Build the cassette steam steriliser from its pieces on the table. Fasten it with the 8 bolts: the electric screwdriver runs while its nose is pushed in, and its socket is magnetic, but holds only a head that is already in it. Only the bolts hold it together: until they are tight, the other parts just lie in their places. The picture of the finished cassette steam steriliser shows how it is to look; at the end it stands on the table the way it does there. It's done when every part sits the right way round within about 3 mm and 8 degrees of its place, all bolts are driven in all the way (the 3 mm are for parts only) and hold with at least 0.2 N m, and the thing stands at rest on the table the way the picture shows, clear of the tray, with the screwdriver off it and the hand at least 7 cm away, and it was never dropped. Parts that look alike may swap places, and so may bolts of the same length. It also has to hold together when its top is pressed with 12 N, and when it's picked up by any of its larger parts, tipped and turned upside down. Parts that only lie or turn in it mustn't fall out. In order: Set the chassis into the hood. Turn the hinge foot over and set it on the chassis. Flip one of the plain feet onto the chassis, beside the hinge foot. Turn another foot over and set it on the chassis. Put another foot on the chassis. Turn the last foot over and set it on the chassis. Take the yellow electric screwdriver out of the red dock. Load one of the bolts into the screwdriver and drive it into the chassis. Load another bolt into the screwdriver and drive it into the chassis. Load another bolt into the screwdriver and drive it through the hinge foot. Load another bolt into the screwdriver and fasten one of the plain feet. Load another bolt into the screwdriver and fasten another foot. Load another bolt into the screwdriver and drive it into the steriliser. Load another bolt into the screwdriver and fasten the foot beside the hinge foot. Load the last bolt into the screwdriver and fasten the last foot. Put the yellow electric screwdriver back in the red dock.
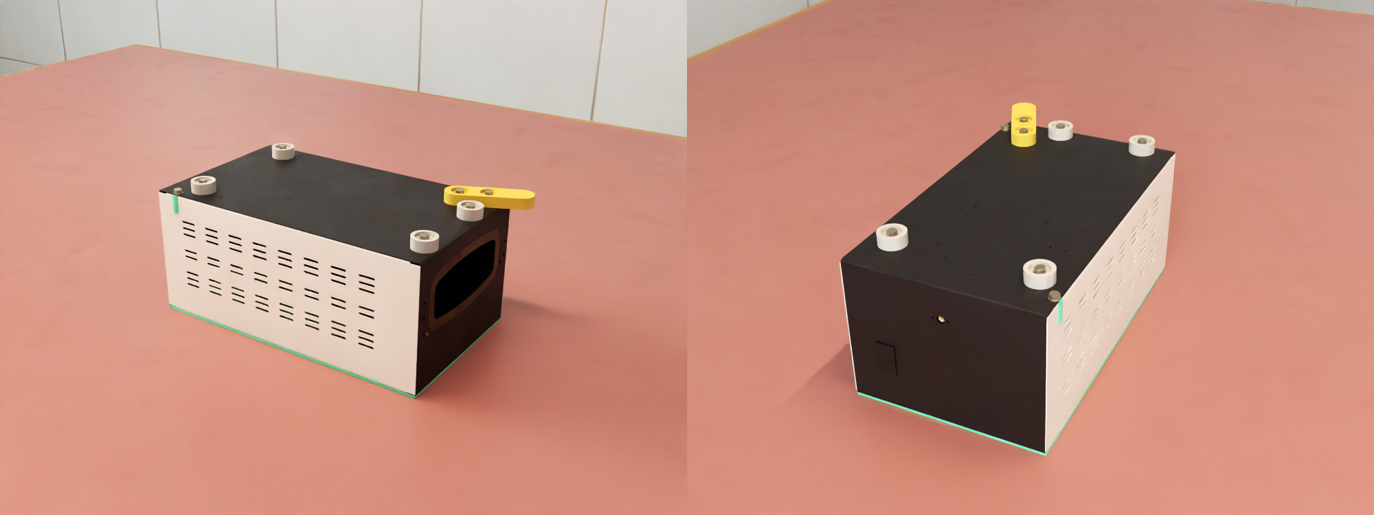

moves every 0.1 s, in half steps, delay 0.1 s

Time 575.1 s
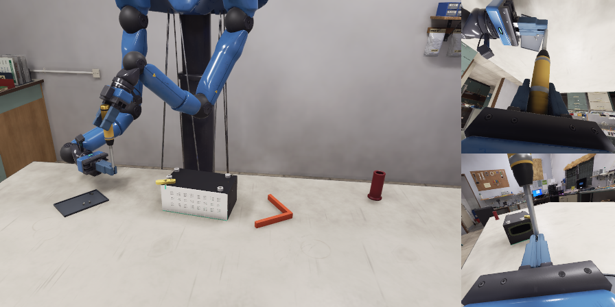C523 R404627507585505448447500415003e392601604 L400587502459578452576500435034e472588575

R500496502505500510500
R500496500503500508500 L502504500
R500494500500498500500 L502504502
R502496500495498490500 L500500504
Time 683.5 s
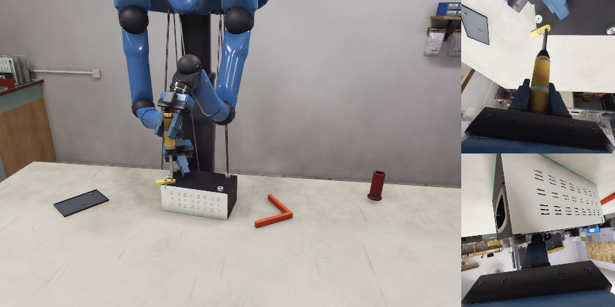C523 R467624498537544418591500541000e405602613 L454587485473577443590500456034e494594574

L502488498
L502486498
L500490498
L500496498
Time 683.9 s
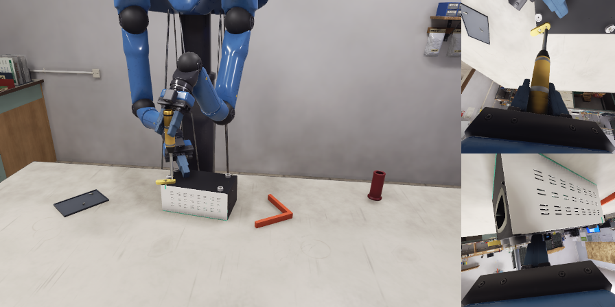C523 R467624498537544418591500541000e405602613 L454585485472577443590500456034e493594572

hold
hold
hold
hold
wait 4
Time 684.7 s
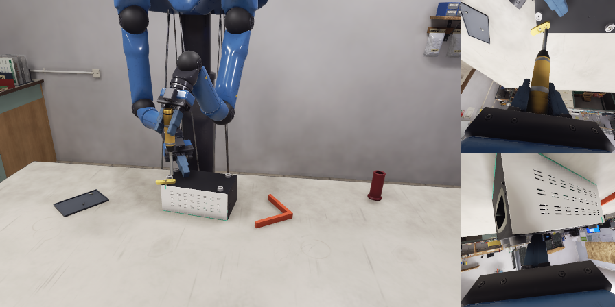C523 R467624498537544418591500541000e405602613 L454584485472577443590500456034e493594572

hold
hold
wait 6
L500504498
L498508496
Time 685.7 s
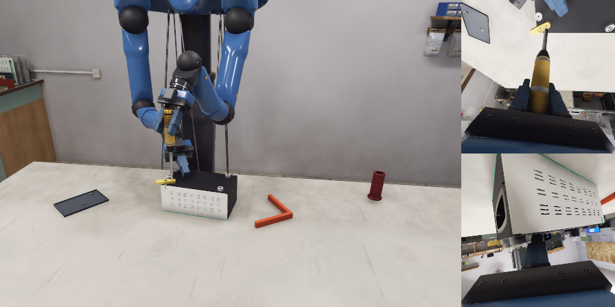C523 R467624498537544418591500541000e405602613 L454584485472577443590500456034e493594572

L500508496
L500506498
L500506498
L500506500
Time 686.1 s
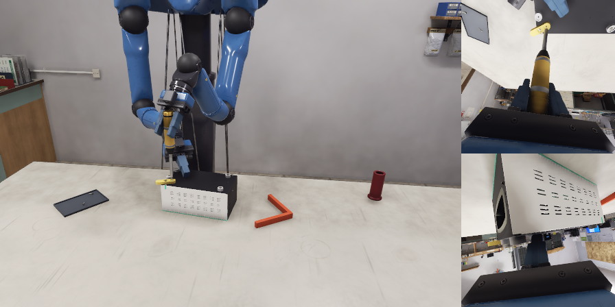C523 R467624498537544418591500541000e405602613 L454586484472577443590500456034e493594573

L500508500
R498518500
L500508498
hold
hold
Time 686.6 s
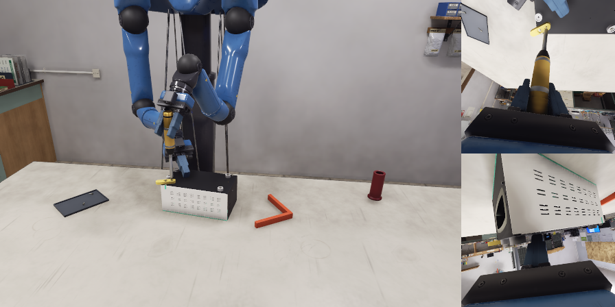C523 R467624498537544418591500542000e405602613 L454586484472577442590499456034e493594574

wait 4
L500504498
L500500498
L500500498
hold
hold
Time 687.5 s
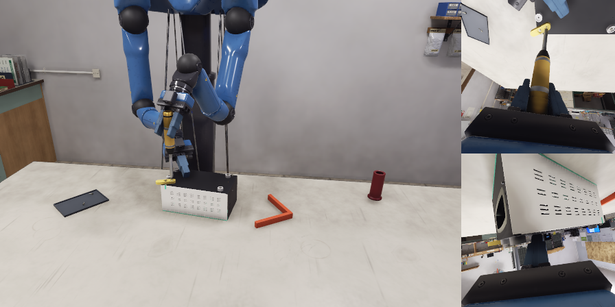C523 R467624497537544418591500542000e405602613 L454586484473577443590500456034e493594573

hold
R498516502
hold
L500498498
R498518500 L500494498
L500488498
R498518502 L500486500
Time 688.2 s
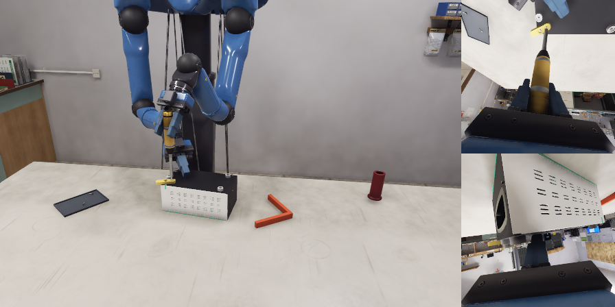C523 R467624497537544418591500542000e405602613 L454586484473577443590500456034e493594573

L500490500
hold
hold
hold
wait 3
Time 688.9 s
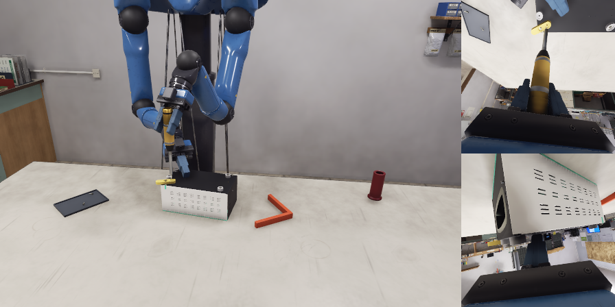C523 R467624497537544418591500541000e405602613 L453584485472577443590500456034e493593572

hold
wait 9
L502502498
L502506500
L502508502
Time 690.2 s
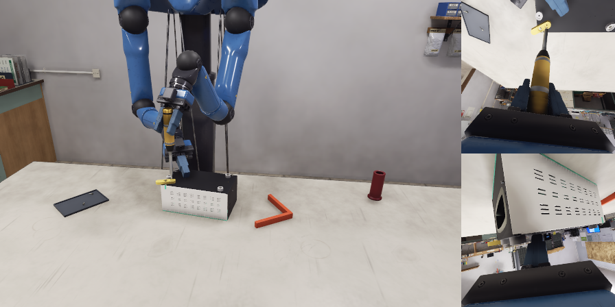C523 R467624497537544418591500541000e405602613 L454584484473577443590500456034e493593572

L502510500
L500510498
L500506498
L500504500
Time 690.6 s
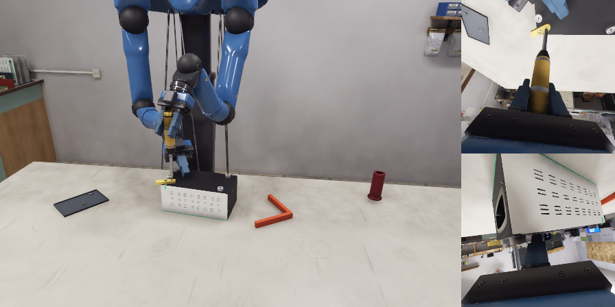C523 R467624497537544418591500541000e405602613 L454586485472577443590500456034e493594573

L500504500
L500504500
hold
R498516502
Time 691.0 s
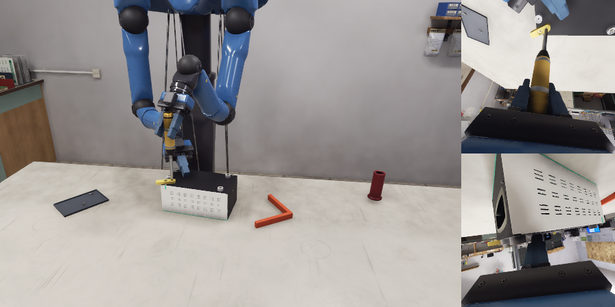C523 R467624497537544418591500541000e405602613 L454587485472577443590500456034e494595574

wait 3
L500498498502500500500
hold
L502500500
L500502500
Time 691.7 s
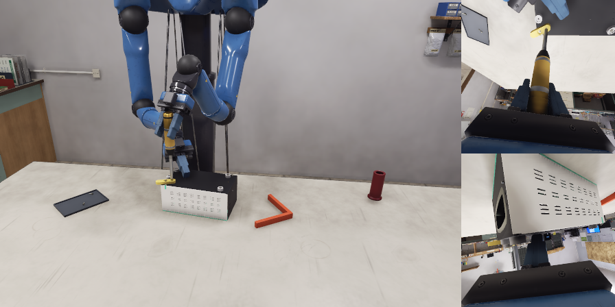C523 R467624497537544418591500541000e405602613 L454587485473577443590500456034e494594574

L500502498
L500502498
L500502498
L500502496
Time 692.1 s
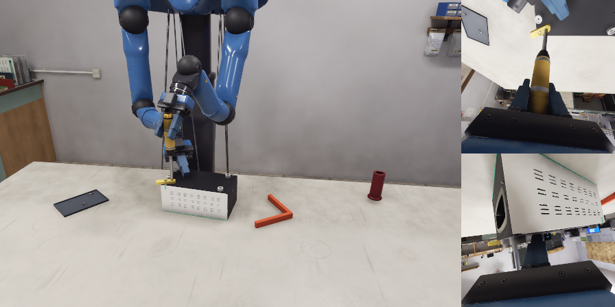C523 R467624497537544418591500541000e405602613 L454588485473577443590500456034e494594574

L502500496
L504498500
L502500502
L500500504
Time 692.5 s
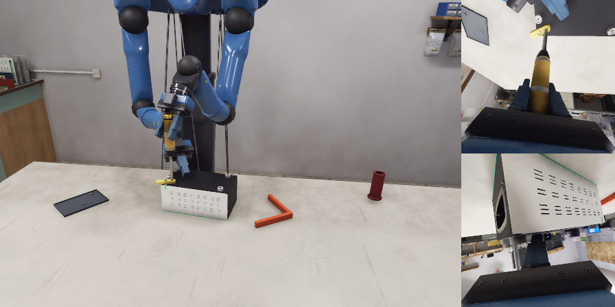C523 R467624497537544418591500541000e405602613 L454588484472578443590500456034e494594574

L498500504
L496500500
L496500496
hold
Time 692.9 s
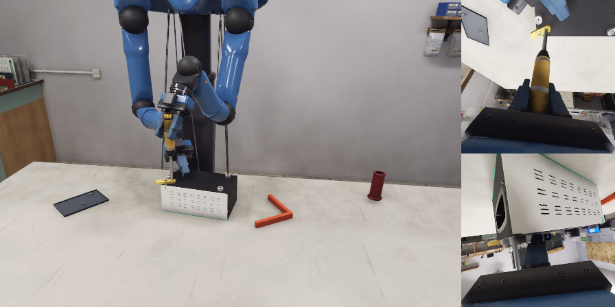C523 R467624497537544418591500541000e405602613 L454588485473577443590499456034e494595575

L502498496
L504500496
L504500500
L504500502
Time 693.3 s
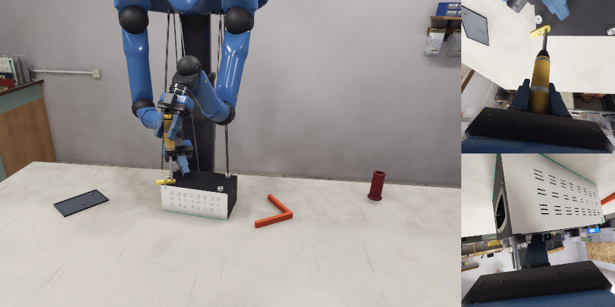C523 R467624497537544418591500541000e405602613 L454588484473578443590500456034e494594574

hold
L502504500
L500504500
L498504502
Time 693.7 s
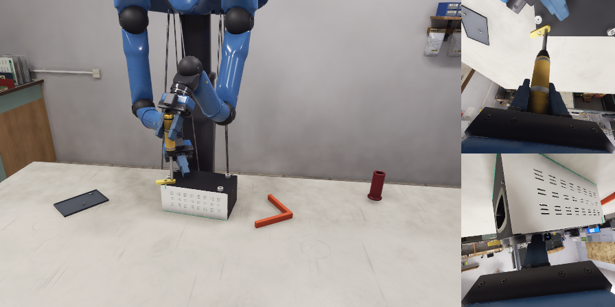C523 R467624497537544418591500541000e405602613 L454588485472577443590500456034e494595575

L498504500
L500504498
R498518500
hold
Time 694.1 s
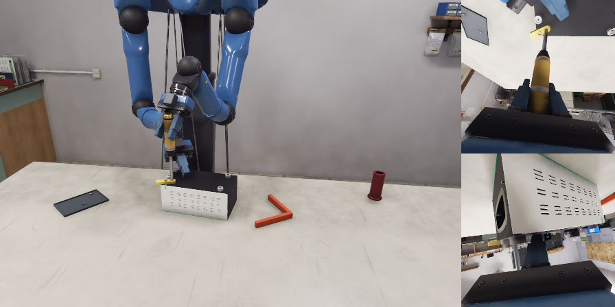C523 R467624497537544418591500541000e405602613 L454588485473577442590499456034e494595575

R498518502 L500504498
hold
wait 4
L500502496
L500500494
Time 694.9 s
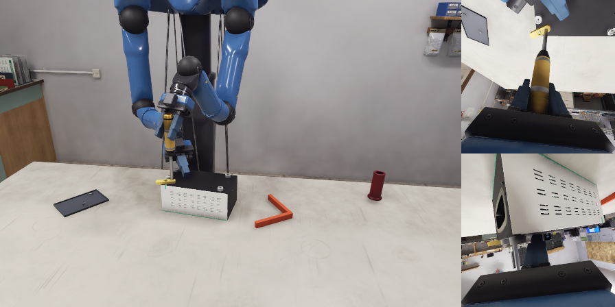C523 R467624497537544418591500541000e405602613 L454588485473577443590500456034e494595575

L504500496
L506500500
L504498504
L500500506
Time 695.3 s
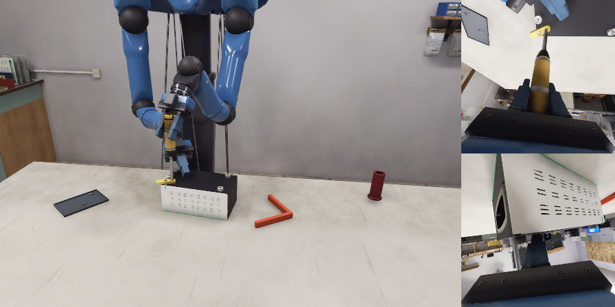C523 R467624497537544418591500542000e405602613 L454588485472577443590501456034e494595574

L496500502
L494500500502500498500
R498516502 L494500496
L498500494
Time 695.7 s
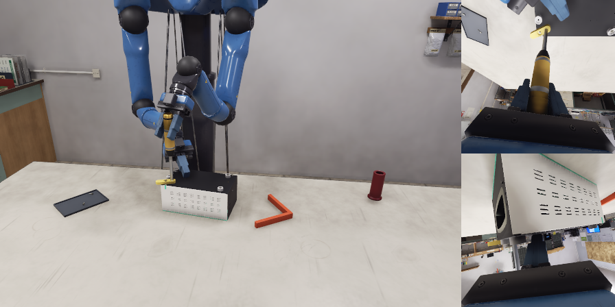C523 R467624497537544418591500541000e405602613 L453588485473577442590499456034e494595575

L502500494
L506500496
L506500500
L504498502
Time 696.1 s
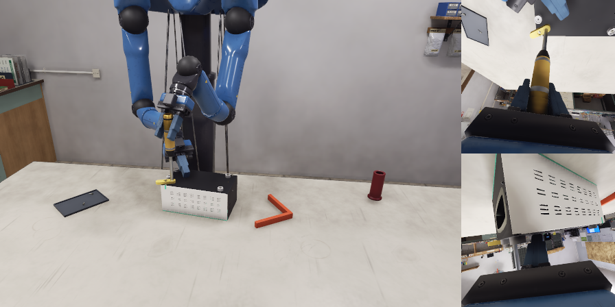C523 R467624498537544418591500541000e405602613 L454588484472578443590500456034e494594574

L500498504
L496500502
hold
L500500498
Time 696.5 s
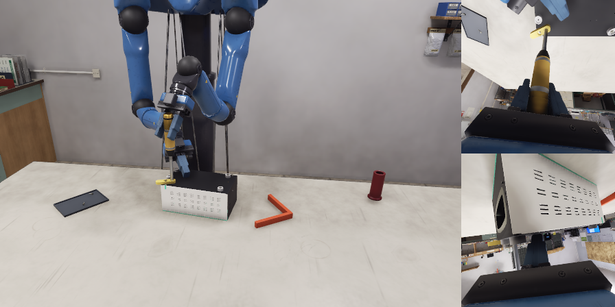C523 R467624497537544418591500541000e405602613 L454588485473577442590499456034e494595575

hold
hold
hold
hold
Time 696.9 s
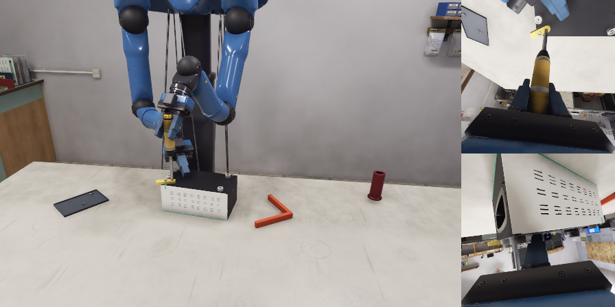C523 R467624497537544418591500541000e405602613 L454588485473577443590499456034e494595575

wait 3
L500500498
L500500496
L502502496
L504502498
L504502500
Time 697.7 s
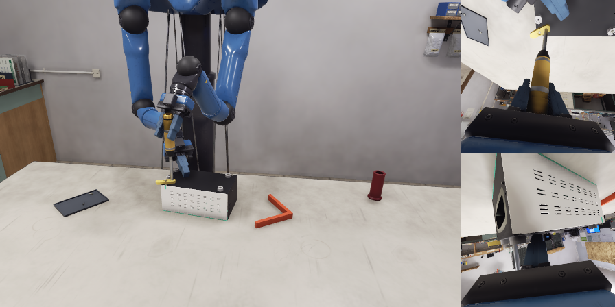C523 R467624498537544418591500541000e405602613 L454588484473577443590500456034e494595574

L502502502
L500502502
L498502500
L496504498
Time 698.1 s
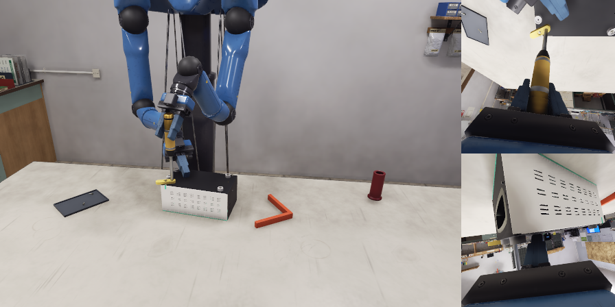C523 R467624498537544418591500541000e405602613 L454588485472577442590500456034e494595575

L498504496
hold
R498516500 L502504496
L504504496
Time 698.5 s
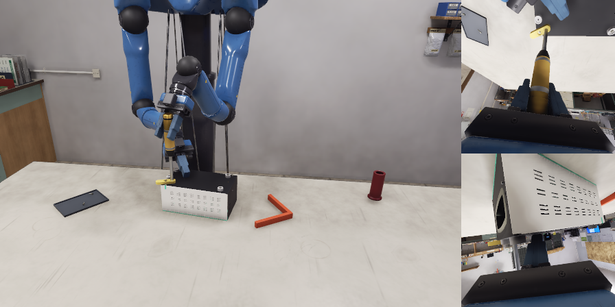C523 R467624498537544418591500541000e405602613 L454588485473577443590499456034e494595574

L504504498
L502504500
L500504500
hold
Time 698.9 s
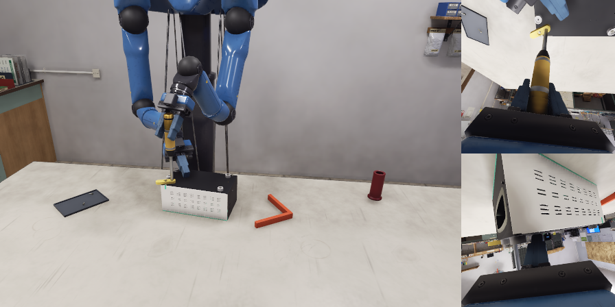C523 R467624498537544418591500542000e405602613 L454588485472577442590500456034e494595575

hold
L500504498
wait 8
L500506498
L500508498
hold
L502508498
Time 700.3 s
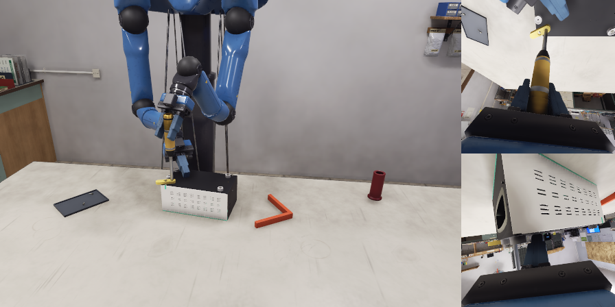C523 R467624498537544418591500541000e405602613 L454588485473577442590499456034e494595575

hold
hold
L500506498
hold
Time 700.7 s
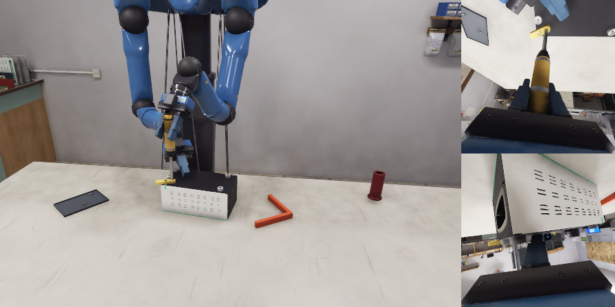C523 R467624498537544418591500541000e405602613 L454588485472577442590500456034e494595575

hold
L500508498
hold
L500508498
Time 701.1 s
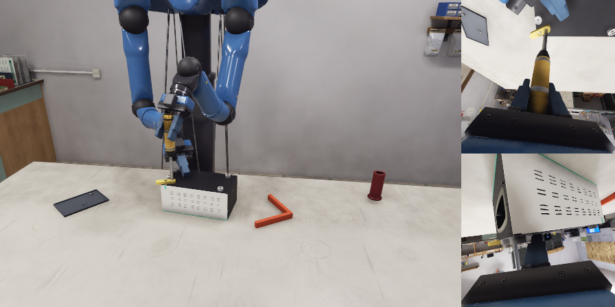C523 R467624498537544418591500541000e405602613 L454589485473577442590499456034e494595575

hold
hold
hold
hold
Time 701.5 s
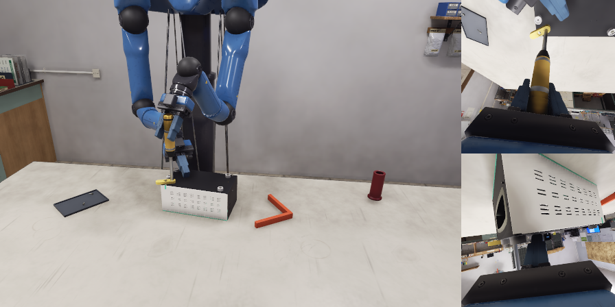C523 R467624498537544418591500541000e405602613 L454589485473577442590499456034e494595575

hold
L502504498
L502502498
L502500496
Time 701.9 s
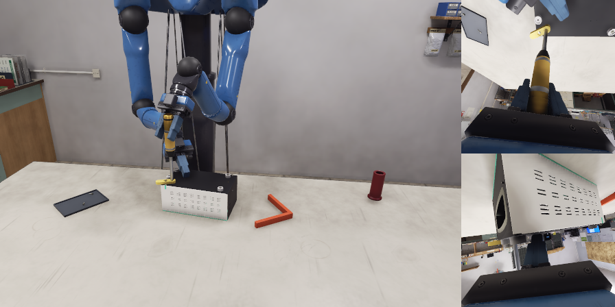C523 R467624498537544418591500541000e405602613 L454588485473577442590499456034e494595575

L502498498
hold
hold
hold
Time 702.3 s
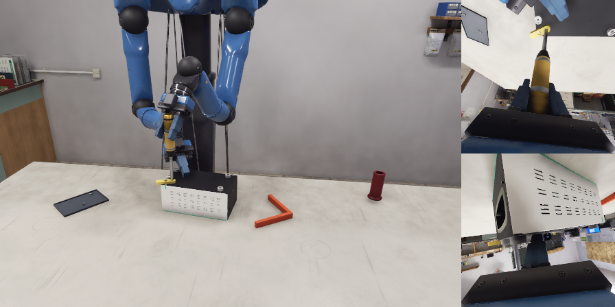C523 R467624497537544418591500541000e405602613 L454588485472577443590500456034e494595575

hold
hold
hold
hold
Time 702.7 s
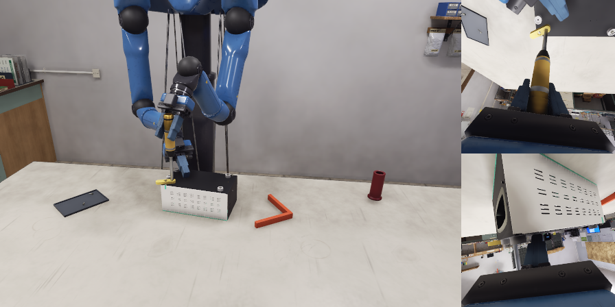C523 R467624497537544418591500541000e405602613 L454588485472577443590500456034e494595575

hold
L502504498
L502508498
L500510498
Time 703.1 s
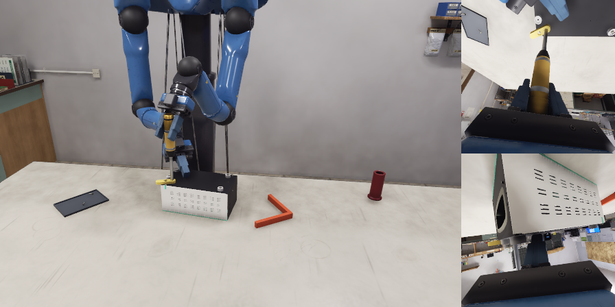C523 R467624497537544418591500541000e405602613 L454588485472577443590500456034e494595575

L500510498
hold
hold
L500508498
